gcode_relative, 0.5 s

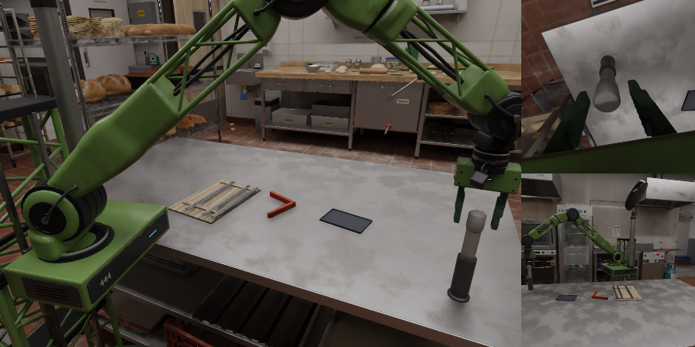R 969 180 201, 0 -1 -100, -98 20 0, 60. Base. Camera 699 -580 601, -25 89 -38, 97 26 -3

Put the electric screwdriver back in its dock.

G91 G1 X-0.1 Y-1.0 Z53.5 A0.0 B0.0 C0.0 S59.6
